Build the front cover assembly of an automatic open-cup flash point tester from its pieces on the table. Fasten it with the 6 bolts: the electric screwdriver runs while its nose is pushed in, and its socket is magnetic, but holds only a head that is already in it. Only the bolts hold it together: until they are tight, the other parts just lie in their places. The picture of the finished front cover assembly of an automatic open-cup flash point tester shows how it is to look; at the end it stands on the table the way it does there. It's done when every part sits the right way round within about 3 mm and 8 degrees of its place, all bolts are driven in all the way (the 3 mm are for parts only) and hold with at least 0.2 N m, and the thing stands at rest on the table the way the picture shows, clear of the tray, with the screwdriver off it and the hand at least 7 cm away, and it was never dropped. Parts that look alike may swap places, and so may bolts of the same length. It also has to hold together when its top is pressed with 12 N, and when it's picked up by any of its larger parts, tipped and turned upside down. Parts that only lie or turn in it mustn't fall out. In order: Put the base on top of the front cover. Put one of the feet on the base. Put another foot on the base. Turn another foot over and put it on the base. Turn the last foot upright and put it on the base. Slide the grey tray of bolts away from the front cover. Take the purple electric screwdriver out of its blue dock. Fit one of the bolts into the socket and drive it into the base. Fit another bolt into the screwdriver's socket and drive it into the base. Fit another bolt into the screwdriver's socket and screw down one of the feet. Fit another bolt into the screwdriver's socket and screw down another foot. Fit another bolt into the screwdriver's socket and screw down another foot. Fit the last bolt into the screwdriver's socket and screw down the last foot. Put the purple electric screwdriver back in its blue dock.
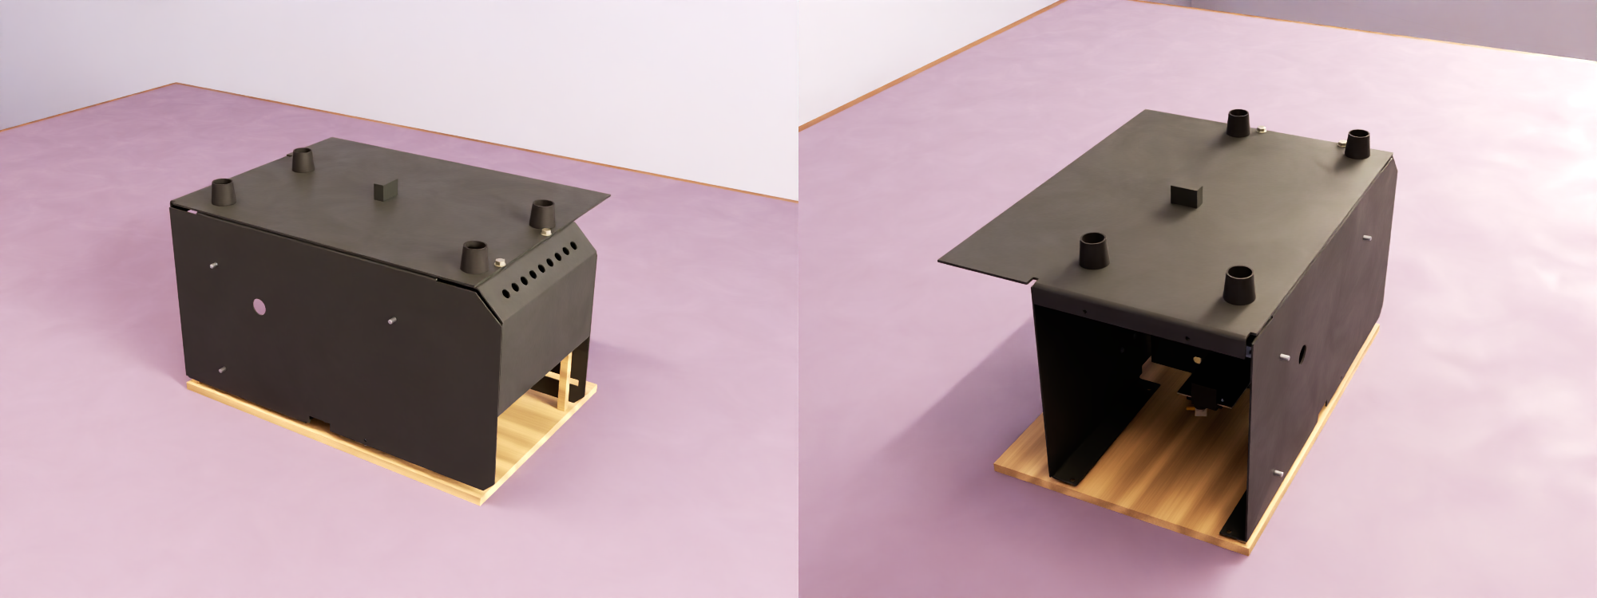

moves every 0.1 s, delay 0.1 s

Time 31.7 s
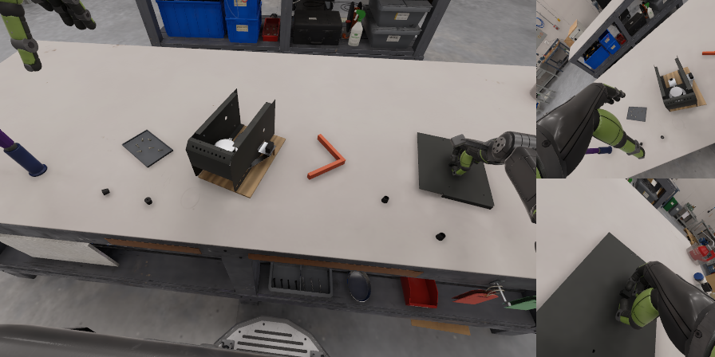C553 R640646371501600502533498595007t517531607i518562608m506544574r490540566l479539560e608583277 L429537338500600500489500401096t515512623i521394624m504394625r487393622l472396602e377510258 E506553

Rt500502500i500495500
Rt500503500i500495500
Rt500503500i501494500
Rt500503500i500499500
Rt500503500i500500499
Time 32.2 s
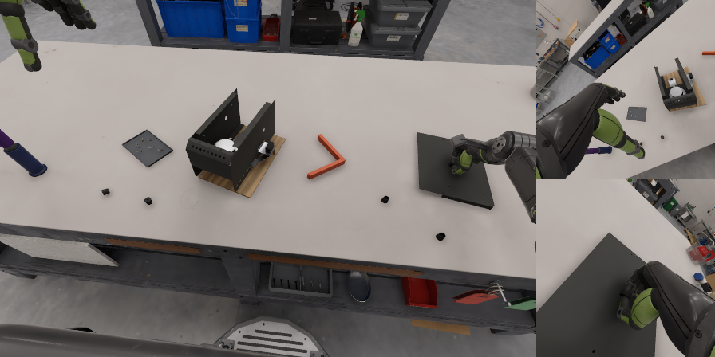C553 R640646371501600502533498595000t517535607i518556609m506544574r490540566l479539560e608583277 L429538338500600500489500401096t515512623i521394624m504394625r487393622l472396602e377510258 E506553

Rt500503500
Rt501501499i501495498
Rt501507495i502489494m500500497r500500497l500500498
Rt502512491i503484490l501500497
Rt502514490i504483488m500500497r500500497
Rt502515491i504483489m500500497r500500497l501501497
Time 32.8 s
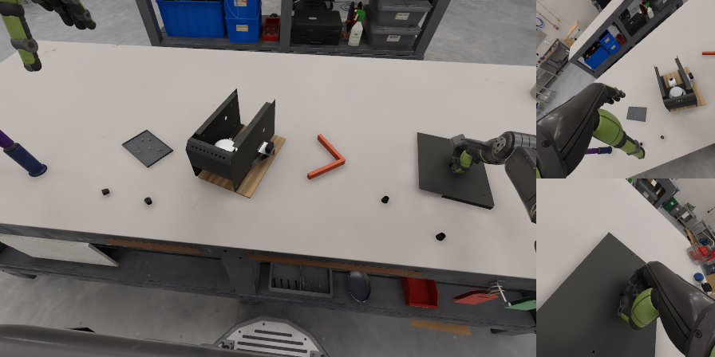C553 R640646371501600502533498595000t518537606i519556608m506544572r490540564l479539558e607583277 L429538338500600500489500401096t515512623i521394624m504394625r487393622l472396602e377510257 E506553

Rm500500497r500500497
Rm500500497r500500497l500500498
Rm500500497r500500497l500500498
Rm500500497l500500498
Rm500500497r500501497l500501498
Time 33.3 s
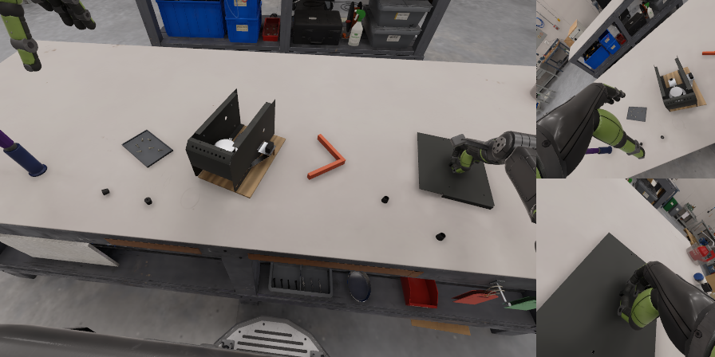C553 R640646371501600502533498595000t518537606i519555609m506544567r491540559l479540554e608583277 L429537338500600500489500401096t515512623i521394624m504394625r487393622l472396602e377510257 E506553

Rm500500497l500501498
Rm500500497l500501498
Rm500501498r499501499
Rr499501499l500501499
Rm500501499
R499498498r500501499
R499495498
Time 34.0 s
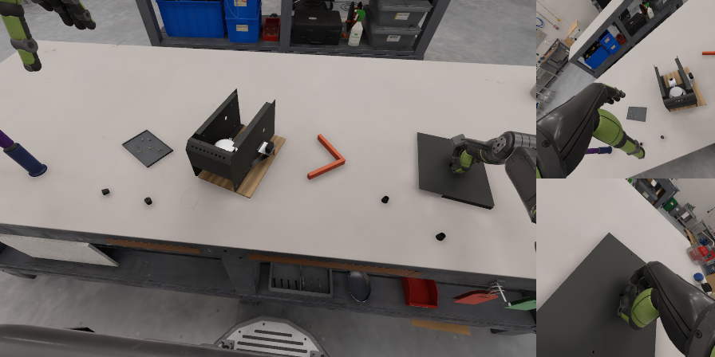C553 R640646371501600502533498595000t518537606i519555609m506545563r490542557l478542551e608583277 L429537338500600500489500401096t515512623i521394624m504394625r487393622l472396602e377510257 E506553

R499492499i504483488r500501499
R499488499i504483488
R499485500t502516490
R500483499
R500484499
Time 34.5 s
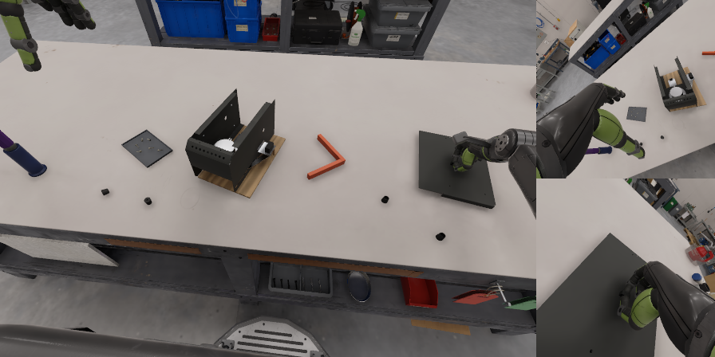C553 R639643371501600501533498595000t518537607i519555609m506545562r490543556l478542551e609582275 L429537338500600500489500401096t515512623i521394624m504394625r487393622l472396602e377510257 E506553

R500489499
hold
hold
hold
hold
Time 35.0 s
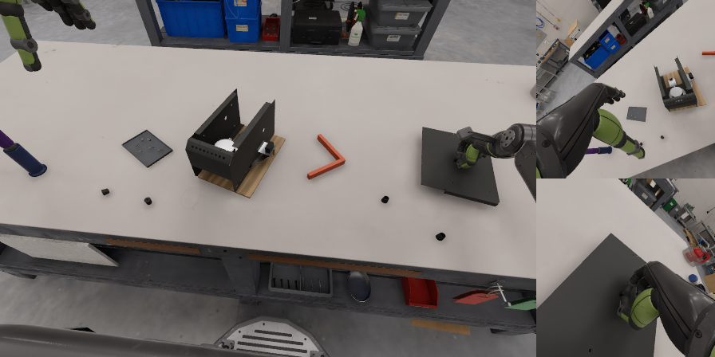C553 R640640370501600502533498595000t518537607i519555609m506545562r490543556l478542551e610581275 L429537338500600500489500401096t515512623i521394624m504394625r487393622l472396602e377510257 E506553

Rt501516489
hold
hold
hold
hold
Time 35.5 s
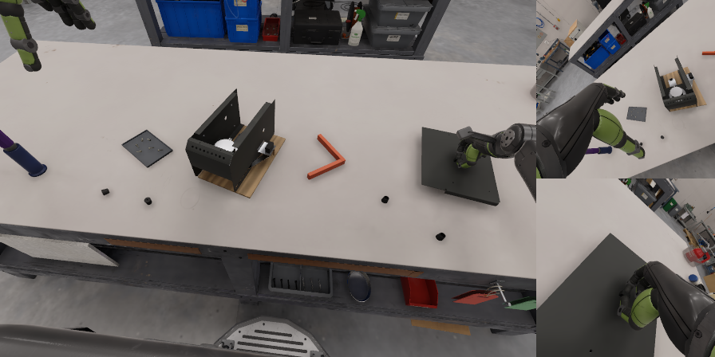C553 R640640371501600502533498595000t518537607i519555609m506545562r490543556l478542551e610581275 L429537338500600500489500401096t515512623i521394624m504394625r487393622l472396602e377510257 E506553

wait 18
Ri504483487
hold
hold
hold
hold
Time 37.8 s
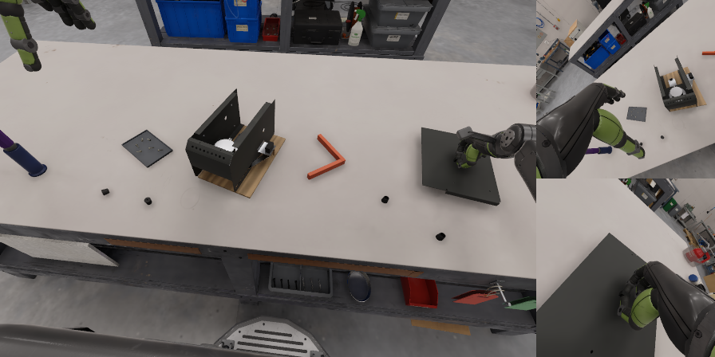C553 R640640371501600502533498595000t518537607i519555609m506545562r490543556l478542551e610581275 L429537338500600500489500401096t515512623i521394624m504394625r487393622l472396602e377510257 E506553

hold
hold
hold
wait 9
R500496499500502500500
R501496499500506500500
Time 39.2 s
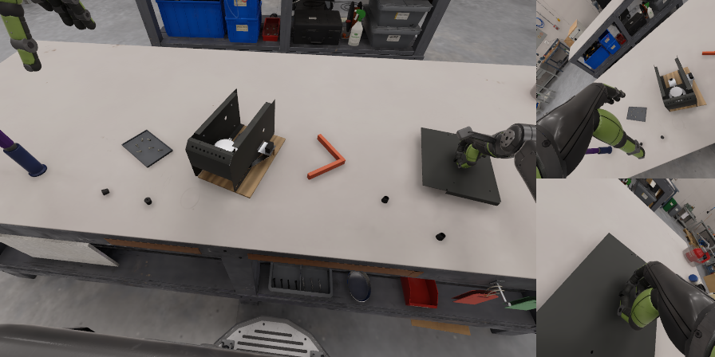C553 R640640371501600502533498595000t518537607i519555609m506545562r490543556l478542551e610581275 L429537338500600500489500401096t515512623i521394624m504394625r487393622l472396602e377510257 E506553

R502495500500511500500
R504495499500515501500
R504494499500518501500
R505495499500519500500
R505495498500518500500
